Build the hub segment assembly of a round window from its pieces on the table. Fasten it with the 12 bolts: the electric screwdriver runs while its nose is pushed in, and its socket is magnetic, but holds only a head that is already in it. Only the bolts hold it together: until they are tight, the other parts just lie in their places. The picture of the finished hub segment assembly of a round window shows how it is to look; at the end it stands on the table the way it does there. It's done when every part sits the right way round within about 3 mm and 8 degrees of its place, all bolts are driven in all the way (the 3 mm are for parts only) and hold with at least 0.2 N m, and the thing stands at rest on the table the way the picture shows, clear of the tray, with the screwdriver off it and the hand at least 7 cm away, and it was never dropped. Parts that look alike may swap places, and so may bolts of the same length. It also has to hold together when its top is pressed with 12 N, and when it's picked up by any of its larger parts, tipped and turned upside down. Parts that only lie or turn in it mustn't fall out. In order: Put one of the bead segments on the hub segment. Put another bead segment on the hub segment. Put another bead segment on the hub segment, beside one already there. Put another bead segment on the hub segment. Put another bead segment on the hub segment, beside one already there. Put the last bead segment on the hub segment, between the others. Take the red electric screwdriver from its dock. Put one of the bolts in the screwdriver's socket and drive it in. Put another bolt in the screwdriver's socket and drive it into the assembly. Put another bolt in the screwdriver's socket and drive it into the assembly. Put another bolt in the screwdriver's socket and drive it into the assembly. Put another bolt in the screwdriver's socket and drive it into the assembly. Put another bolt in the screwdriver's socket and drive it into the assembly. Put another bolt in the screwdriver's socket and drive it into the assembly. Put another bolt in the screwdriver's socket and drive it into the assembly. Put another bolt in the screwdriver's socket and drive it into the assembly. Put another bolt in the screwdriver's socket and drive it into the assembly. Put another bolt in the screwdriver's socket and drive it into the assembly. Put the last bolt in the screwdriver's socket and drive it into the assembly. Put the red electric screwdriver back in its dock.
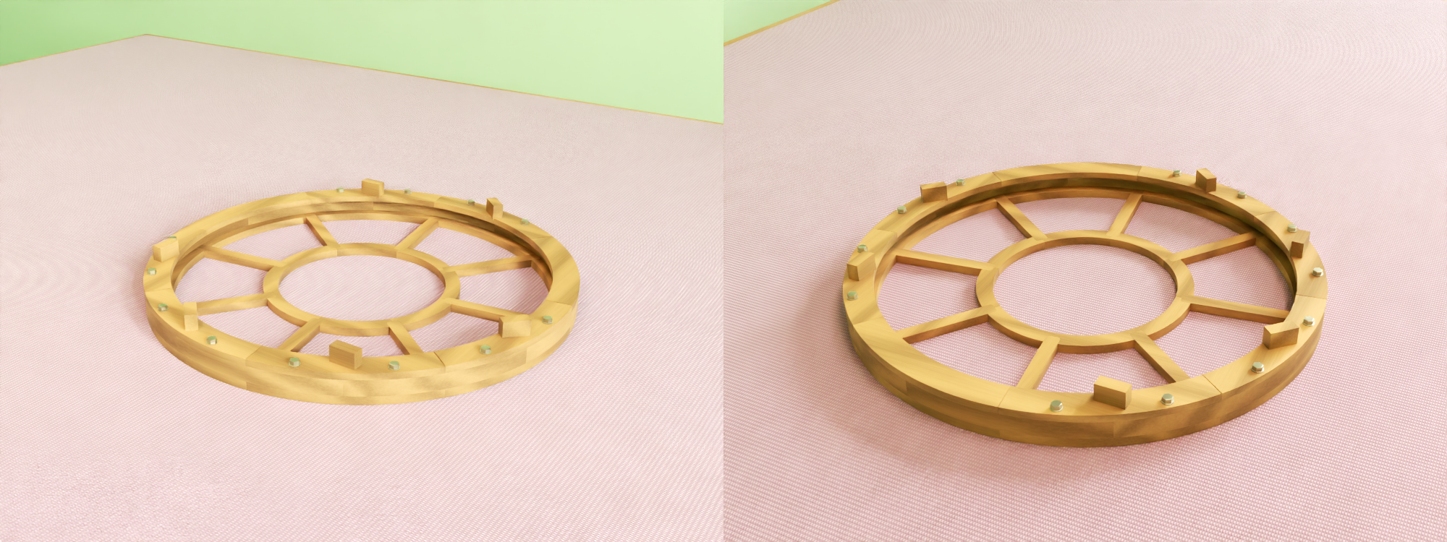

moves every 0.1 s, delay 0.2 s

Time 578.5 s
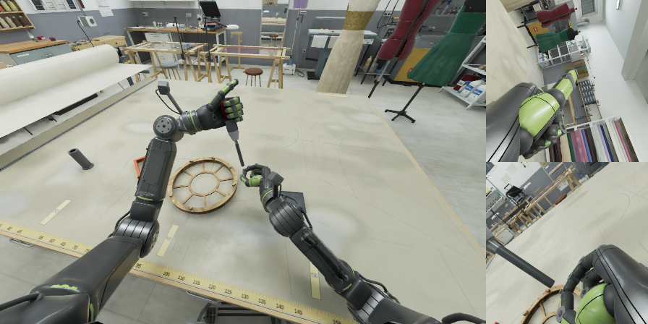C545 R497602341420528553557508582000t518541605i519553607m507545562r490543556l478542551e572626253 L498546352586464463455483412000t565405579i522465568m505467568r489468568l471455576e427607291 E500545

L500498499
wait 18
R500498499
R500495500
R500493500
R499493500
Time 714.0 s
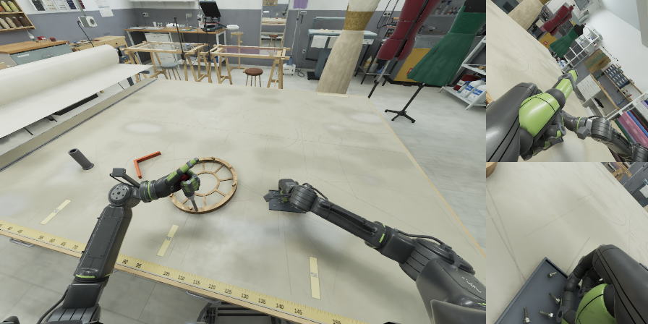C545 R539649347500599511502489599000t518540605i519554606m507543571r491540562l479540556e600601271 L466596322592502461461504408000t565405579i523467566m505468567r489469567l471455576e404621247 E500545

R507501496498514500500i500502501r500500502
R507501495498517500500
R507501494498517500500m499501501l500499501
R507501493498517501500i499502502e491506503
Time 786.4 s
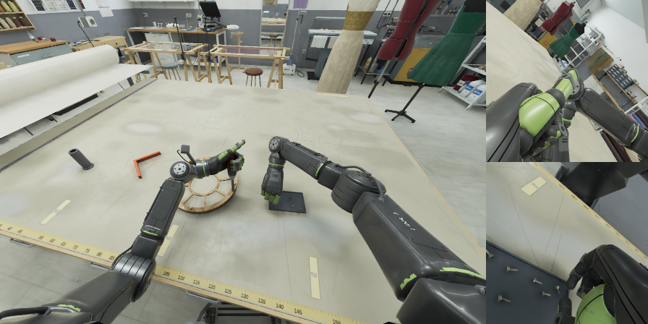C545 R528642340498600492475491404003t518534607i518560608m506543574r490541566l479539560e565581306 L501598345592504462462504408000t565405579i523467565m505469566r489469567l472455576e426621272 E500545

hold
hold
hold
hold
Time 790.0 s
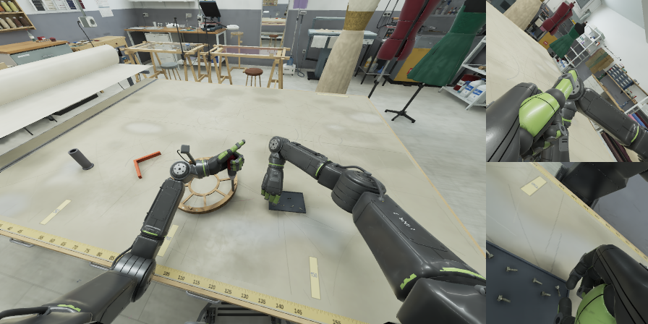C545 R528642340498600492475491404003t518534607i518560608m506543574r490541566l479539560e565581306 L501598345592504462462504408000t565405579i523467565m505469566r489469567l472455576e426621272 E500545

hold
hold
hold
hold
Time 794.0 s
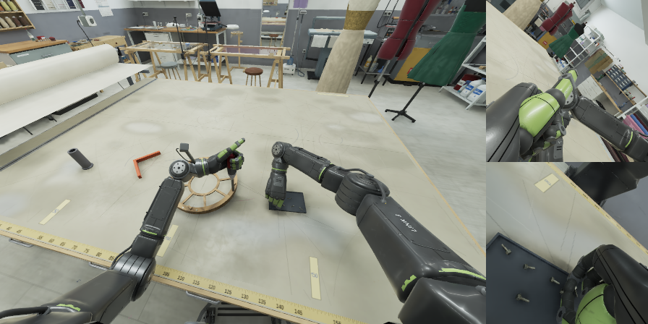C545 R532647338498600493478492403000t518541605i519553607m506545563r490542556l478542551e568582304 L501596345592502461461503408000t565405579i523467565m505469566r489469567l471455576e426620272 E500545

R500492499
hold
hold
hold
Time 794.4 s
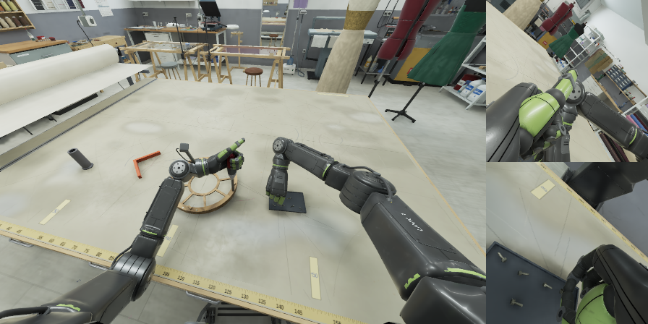C545 R532643338498600493478492403000t518541605i519553607m506545563r490543556l478542551e570581304 L501596345592503461461504408000t565405579i523467565m505469566r489469567l471455576e426620272 E500545

hold
hold
hold
hold
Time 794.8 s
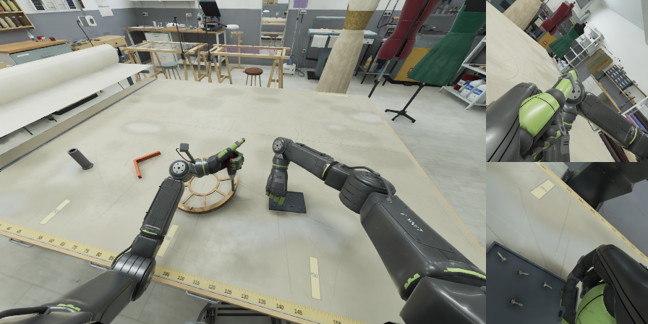C545 R532643338498600493478492403000t518541605i519553607m506545563r490543556l478542551e570581304 L501596345592503461461503408000t565405579i523467565m505469566r489469567l471455576e426620272 E500545

hold
hold
hold
hold
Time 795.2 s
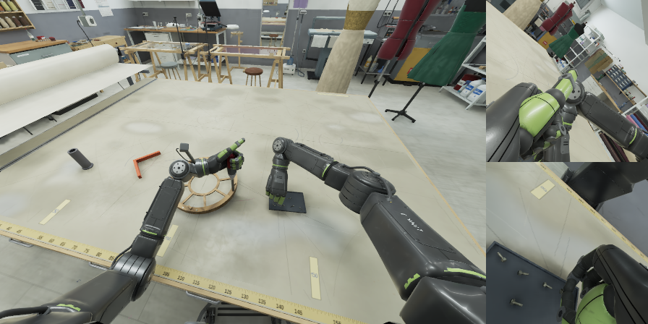C545 R532643338498600493478492403000t518541605i519553607m506545563r490543556l478542551e570581304 L501596345592503461461503408000t565405579i523467565m505469566r489469567l471455576e426620272 E500545

hold
hold
hold
hold
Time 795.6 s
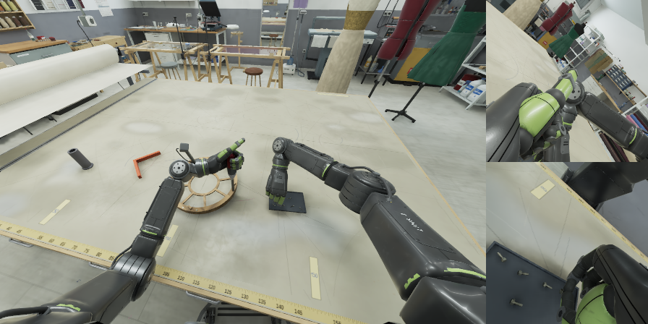C545 R532643338498600493478492403000t518541605i519553607m506545563r490543556l478542551e570581304 L501596345592503461461503408000t565405579i523467565m505469566r489469567l471455576e426620272 E500545

hold
hold
Ri501494497
hold
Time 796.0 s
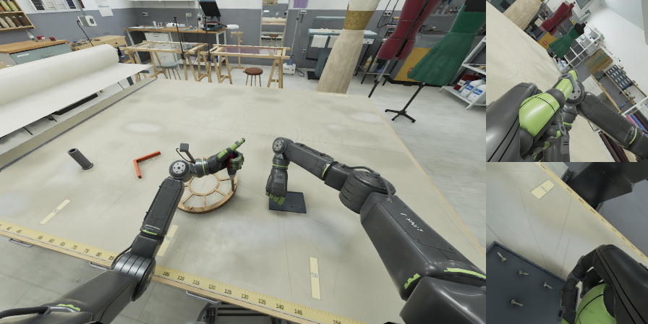C545 R532643338498600493478492403000t518541605i519553607m506545563r490543556l478542551e570581304 L501596345592503461461503408000t565405579i523467565m505469566r489469567l471455576e426620272 E500545

hold
Rt501506497
hold
hold
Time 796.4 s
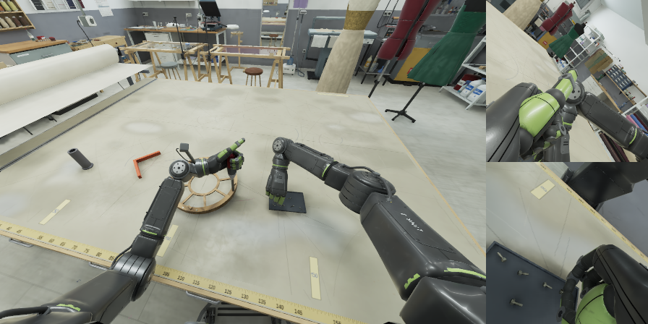C545 R532643338498600493478492403000t518541605i520553607m506545563r490543556l478542551e570581304 L501596345592503461461503408000t565405579i523467565m505469566r489469567l471455576e426620272 E500545

hold
hold
hold
hold
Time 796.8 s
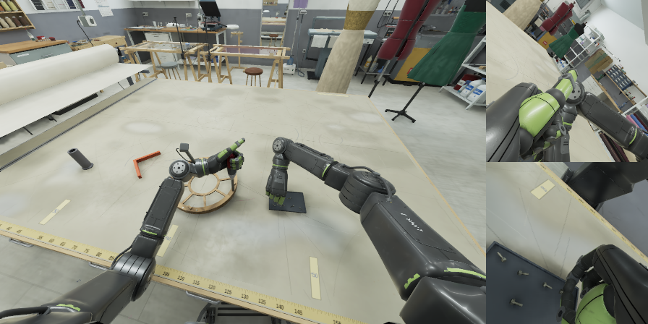C545 R532643338498600493478492403000t518541605i520553607m506545563r490543556l478542551e570581304 L501596345592503461461503408000t565405579i523467565m505469566r489469567l471455576e426620272 E500545

hold
hold
hold
hold
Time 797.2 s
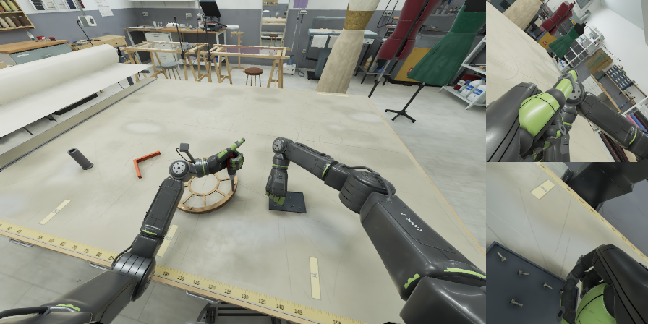C545 R532643338498600493478492403000t518541605i520553607m506545563r490543556l478542551e570581304 L501596345592503461461503408000t565405579i523467565m505469566r489469567l471455576e426620272 E500545

hold
hold
hold
hold
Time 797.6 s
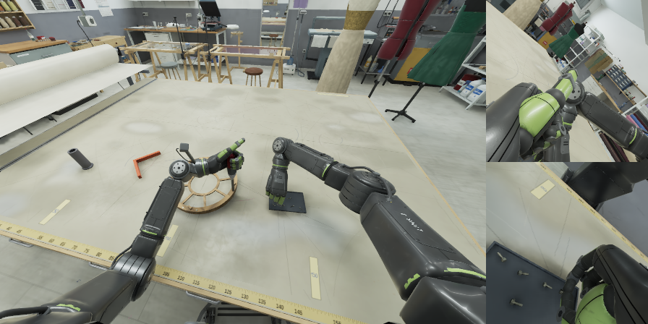C545 R532643338498600493478492403000t518541605i520553607m506545563r490543556l478542551e570581304 L501596345592503461461503408000t565405579i523467565m505469566r489469567l471455576e426620272 E500545

hold
hold
hold
hold
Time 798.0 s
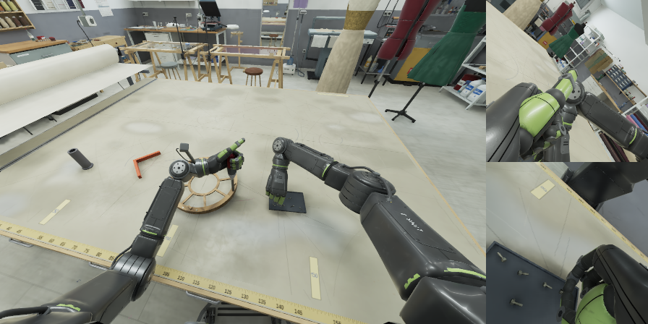C545 R532643338498600493478492403000t518541605i520553607m506545563r490543556l478542551e570581304 L501596345592503461461503408000t565405579i523467565m505469566r489469567l471455576e426620272 E500545

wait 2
Rt502506497
hold
R500498499500501499500 L498498500500500499500
R498497499500505498500 L489496505497500494500e498497501
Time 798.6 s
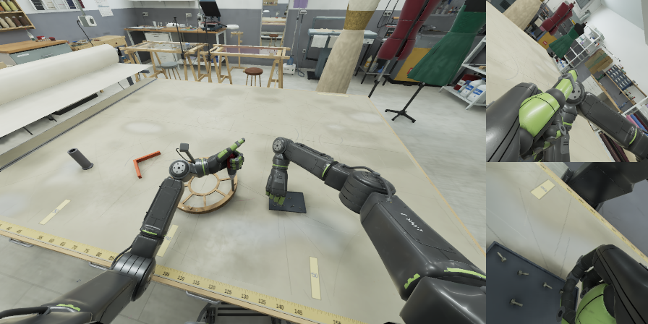C545 R532643338498600493478492403000t518541605i520553607m506545563r490543556l478542551e570581304 L501596345592503461461503408000t565405579i523467565m505469566r489469567l471455576e426620272 E500545

R496495498500510496500 L480494511494500489500e493495504
R495493498500515494500 L475494514492500486500
R494492499499519492500 L474495515491500485500
R493491499498521492500 L475497514492500485500e501497504
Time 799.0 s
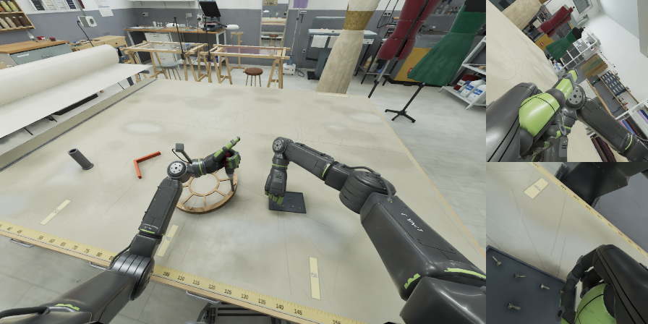C545 R531642338501600492470493405000t518541606i520553607m506545563r490543556l478542551e570581304 L497595347592492462462502408000t565405579i523467565m505469566r489469567l471455576e425620272 E500545

R494491499498522492500 L474499512492500486500e495496505
R494491498497522492500 L474501512492500486500
R493490498496522492500 L477501512493500487500m500496493
R494490499496521492500 L484494508496500492500
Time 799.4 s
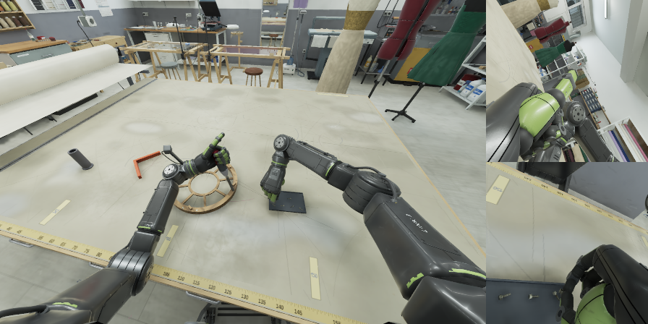C545 R529639338510599488442496419000t518541606i520553607m506545563r490543556l478542551e573581304 L485593354587466465462498408000t565405579i523467565m505469566r489469566l471455576e424619274 E500545

R495491500495521493500 L491486504
R495491499494522494500e503496500 L494476502500500501500
R495492499494522494500 L498468501499501502500
R495491500494521494500 L507462498499501503500
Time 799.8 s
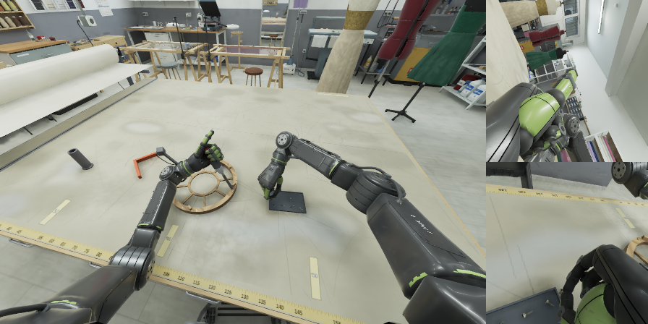C545 R526635338516595475416500446000t518541606i520553607m506545563r490543556l478542551e575580303 L477590359582453468461496408000t565405579i523467565m505469566r489469566l471455576e424617276 E500545

R495492500493521495500 L515461494499502504500r500497494
R495492500493521496500 L519460491498502505500
R496491499492522497500 L519459491498502505500
R496491499492522497500 L519460492499502505500
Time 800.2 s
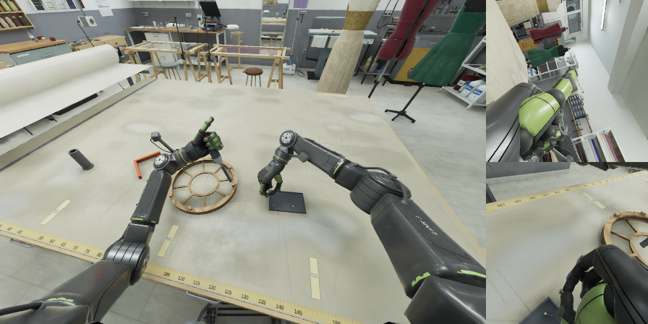C545 R524632338514591462404503473000t518541606i520553607m506545563r490543556l478542551e577580302 L480576358583455467460494409000t565405579i523467565m505469566r489469566l471455576e422615278 E500545

R496492499492521497500 L520460492499502505500
R496492499491521498500t501505497e513500495 L522461491498502505500
R496492498491522499500 L522463491498502505500
R496493498492522500500 L518471492499502504500
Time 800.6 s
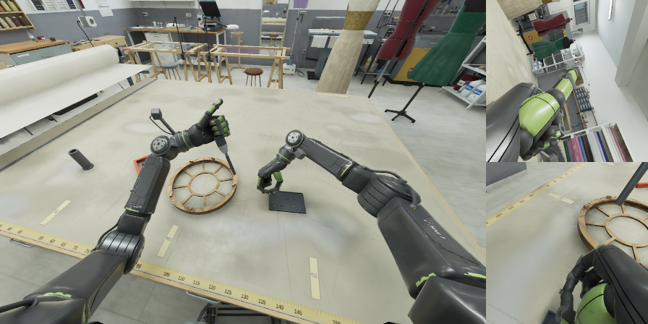C545 R522629338503585448400507505000t519541606i520553607m506545563r490543556l478542551e581581300 L488559355585461465457488410000t565405579i523467565m505469566r489469566l471455576e418610284 E500545

R495493498492521501500 L513479494500501503500
R495494498491521501500 L507489496
R495495498491522502500
R494495498492522503500
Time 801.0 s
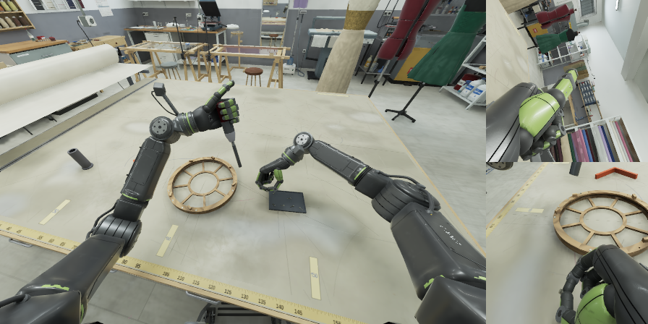C545 R519625337484577438407510536000t519541606i520553607m506545563r490543556l478542551e588581296 L496546352586465463456484412000t565405579i523467565m505469566r489469566l471455576e416603290 E500545

R494495498492521503500
R494496497492521504500e516501486
R494496497492522505500
R494497496493522505500
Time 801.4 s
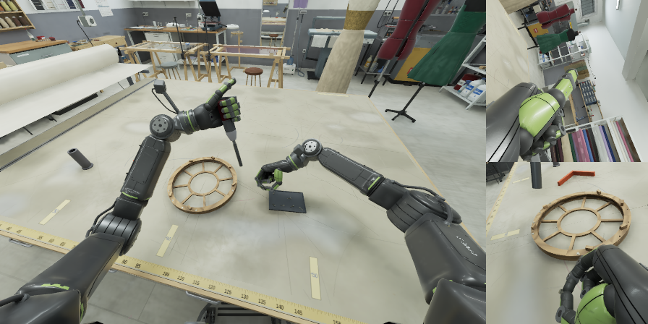C545 R516623337461568438423513563000t519541606i520553607m506545563r490543556l478542551e596584290 L497546351586465463456484412000t565405579i523467565m505469566r489469566l471455576e416602291 E500545

R494499496493521505500
R493498496493521506500
R493498495494522506500
R492499495495522507500
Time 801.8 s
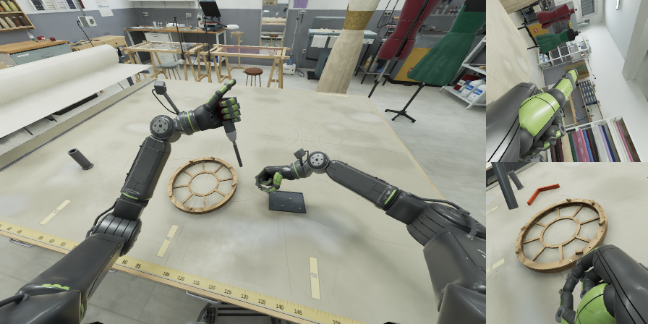C545 R512622336437557448447517583000t519541606i520553607m506545563r490543556l478542551e603585282 L497546352586465463456484412000t565405579i523467565m505469566r489469566l471455576e416603291 E500545

R492499495495521507500
R493499495496518507500
R493499496497516506500
R493500496498514505500
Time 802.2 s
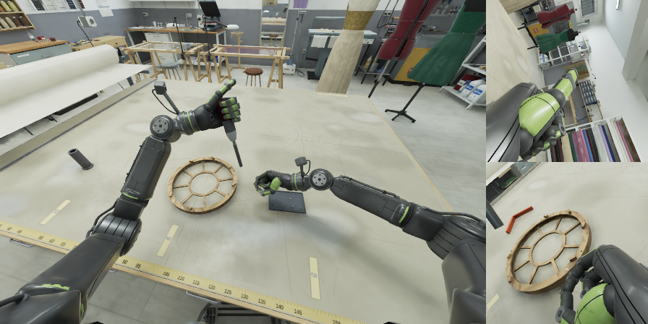C545 R509621335417546468475521594000t519541606i520553607m506545563r490543556l478542551e609585276 L497546352586465463456484412000t565405579i523467565m505469566r489469566l471455576e416603291 E500545

R492498495498514506500e498519486
R493499495498515506500
R493499496498516507500
R492499496499519508500
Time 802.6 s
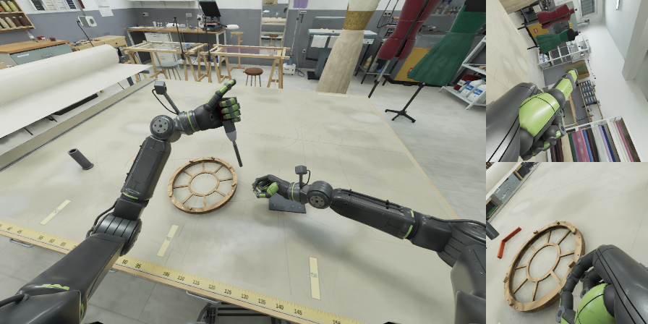C545 R505621334408537486494523597000t519541606i520553607m506545563r490543556l478542551e610587271 L497546352586465463456484412000t565405579i523467565m505469566r489469566l471455576e417603291 E500545

R491499496499520508500
R493499496499518506500
R495499497500513504500
hold
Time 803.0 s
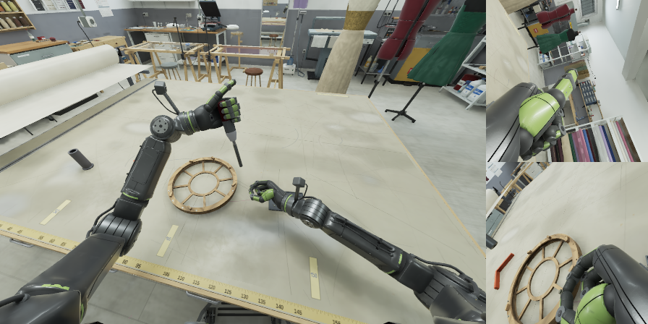C545 R502621333404526510517526595000t519541606i520553607m506545563r490543556l478542551e600609255 L497546352586465463456484412000t565405579i523467565m505469566r489469566l471455576e416603291 E500545

R499500500500502501500
hold
R500499499
hold
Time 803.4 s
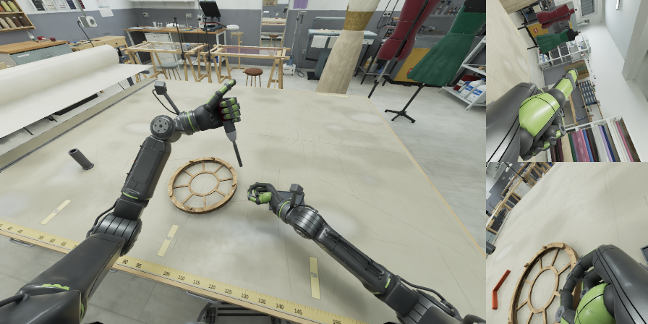C545 R501621333405522522528527592000t519541606i520553607m506545563r490543556l478542551e593617248 L497546352586465463456484412000t565405579i523467565m505469566r489469566l471455576e417603291 E500545

hold
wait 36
R499498499t500506497
R497489503500495502500
R494478508499490505500
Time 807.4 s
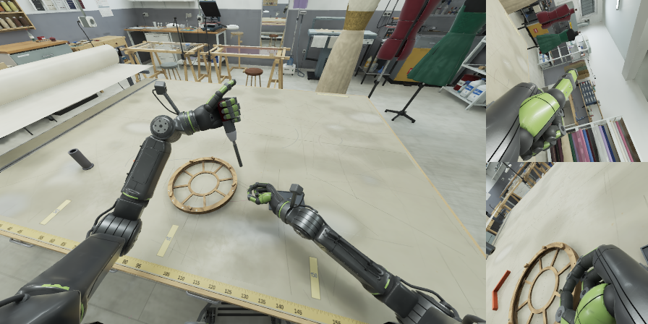C545 R501621333405522522528527592000t519541606i520553607m506545563r490543556l478542551e593617248 L497546352586465463456484412000t565405579i523467565m505469566r489469566l471455576e417603291 E500545

R494473511498488505500
R494472511498488505500
R494471511498488506500e517461541
R494471510498488506500
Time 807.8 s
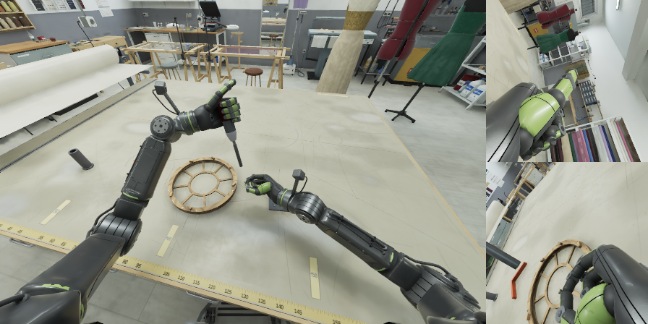C545 R498611337402516508512530595000t519541606i520553607m506545563r490543556l478542551e598610259 L497546352586465463456484412000t565405579i523467565m505469566r489469566l471455576e417603291 E500545

R497479507499492503500
hold
hold
hold
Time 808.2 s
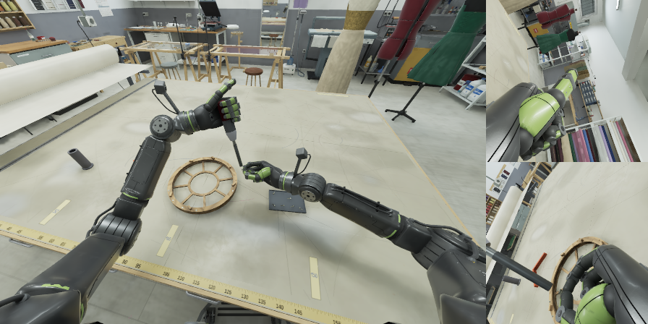C545 R496601340401510494497532595000t519541606i520553607m506545563r490543556l478542551e604594273 L497546352586465463456484412000t565405579i523467565m505469566r489469566l471455576e417603291 E500545

hold
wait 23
R499497499
R498495499
R498493499
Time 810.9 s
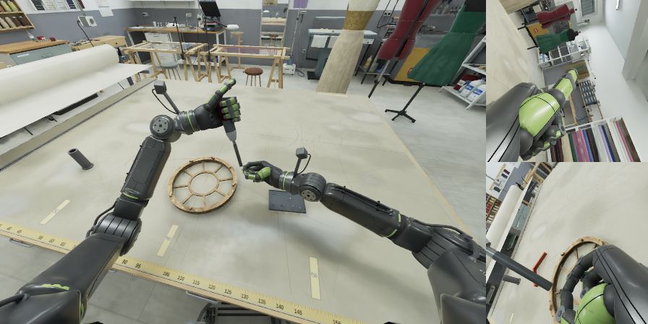C545 R496601340401510494497532595000t519541606i520553607m506545563r490543556l478542551e604593274 L497546352586465463456484412000t565405579i523467565m505469566r489469566l471455576e417603291 E500545

R498493499
R498494500
R498494500
hold
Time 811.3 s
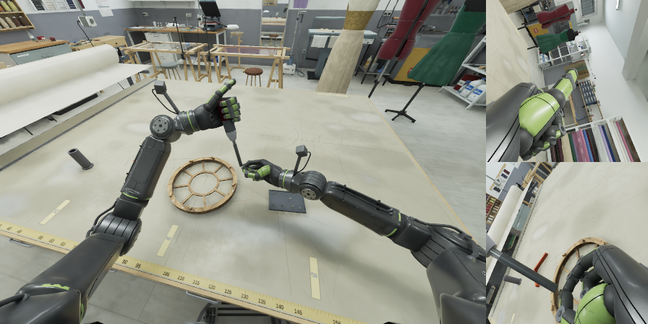C545 R496599340401510494497532595000t519541606i520553607m506545563r490543556l478542551e604593274 L497546352586465463456484412000t565405579i523467565m505469566r489469566l471455576e417603291 E500545

hold
R500498498
R501499499
R501500500
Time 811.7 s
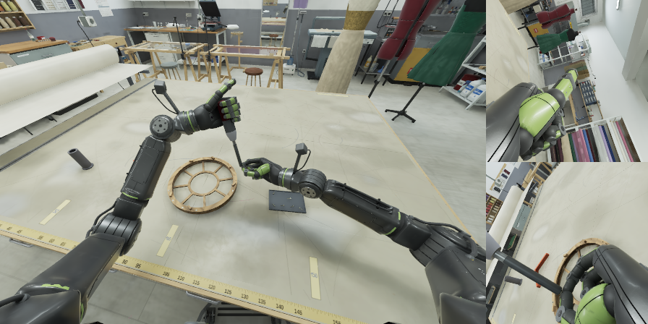C545 R495598341401510494497532595000t519541606i520553607m506545563r490543556l478542551e604593275 L497546352586465463456484412000t565405579i523467565m505469566r489469566l471455576e417603291 E500545

R500500501
R499499500
R498499498 L500498499500501501500
hold
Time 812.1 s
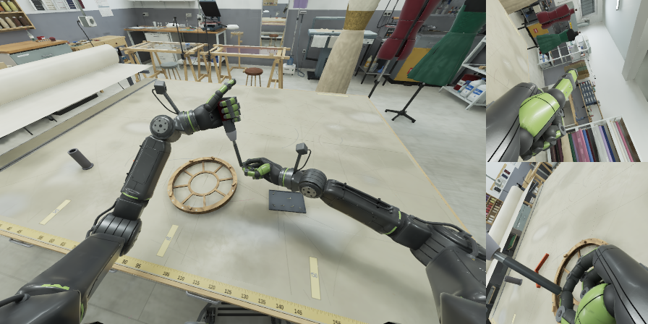C545 R496598341401510494497532595000t518541606i520553607m506545563r490543556l478542551e604593275 L497546352586465463456484412000t565405579i523467565m505469566r489469566l471455576e417603291 E500545

R500498498 L500498498
hold
R500497499
R499497499
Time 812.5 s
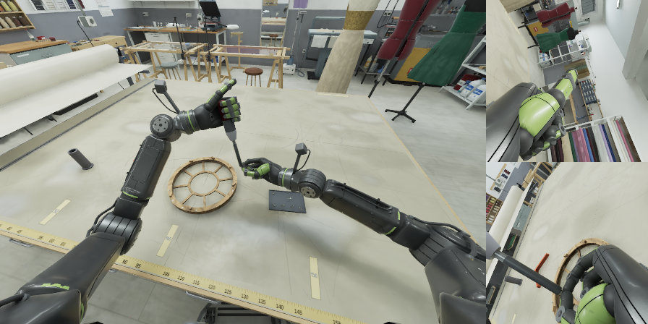C545 R495598341401510494497532595000t518541606i520553607m506545563r490543556l478542551e604593275 L497546352586465463455484412000t565405579i523467565m505469566r489469566l471455576e417602291 E500545

R499498499
hold
hold
hold
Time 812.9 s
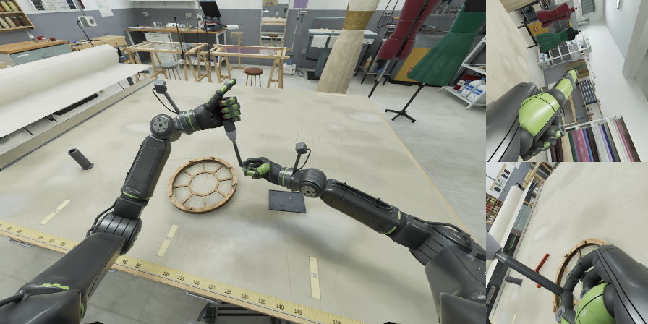C545 R495598341401510494497532595000t518541606i520553607m506545563r490543556l478542551e603593275 L497546352586465463455484412000t565405579i523467565m505469566r489469566l471455576e417602291 E500545

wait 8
Ri500495497
Rt501505497i501496497
Rt500502499i500498499
Rt500499500i500501500
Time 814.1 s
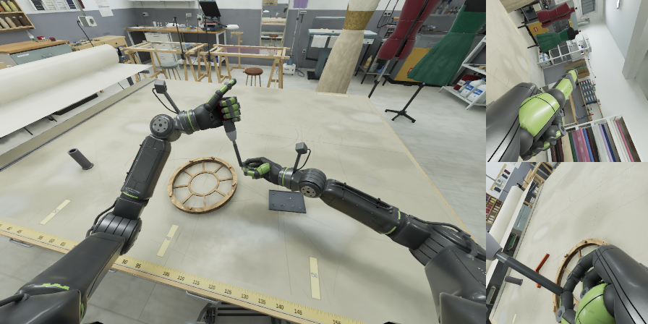C545 R495598341401510494497532595000t518541606i519553607m506545563r490543556l478542551e603593275 L497546352586465463455484412000t565405579i523467565m505469566r489469566l471455576e417602291 E500545

Rt500497500i500503500
Rt500495500i500505500
Rt500494500i500506500m500499504r500500503l500498502
Ri499505500m500499506r500499504l501498503
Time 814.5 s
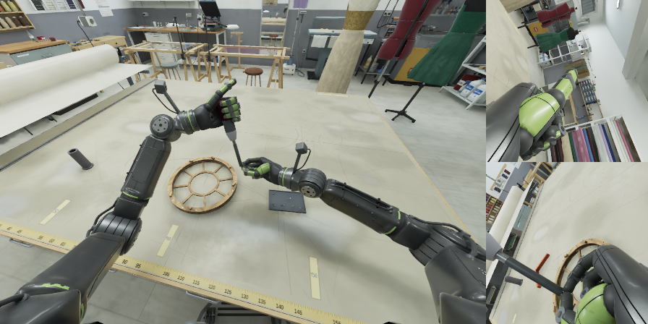C545 R495598341401510494497532595000t518539606i519555607m507545563r490543556l478542551e603593275 L497546352586465463455484412000t565405579i523467565m505469566r489469566l471455576e417602291 E500545

Rm500500506r500498507l501498506
R500500499t499499501m500500506
R506501499m500500506r500500504l500499503
R514503498r500500502l500500502
